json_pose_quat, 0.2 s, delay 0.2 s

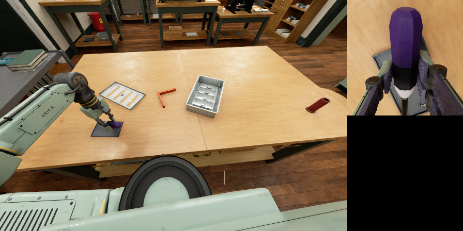R 582 264 826, -7 -12 -99, -85 52 0, 30. Base. Head -8 54. Camera 228 -10 1326, 58 -8 -81, -14 -99 0
{"arm": {"position": [0.582, 0.264, 0.826], "rotation": [0.061, 0.487, -0.871, 0.033], "gripper": 0.030}, "base": [0.000, 0.000, 0.000], "head": [-0.138, 0.942]}

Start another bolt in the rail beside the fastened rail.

{"arm": {"position": [0.583, 0.267, 0.824], "rotation": [0.060, 0.486, -0.871, 0.033], "gripper": 0.000}, "base": [0.000, 0.000, 0.001]}
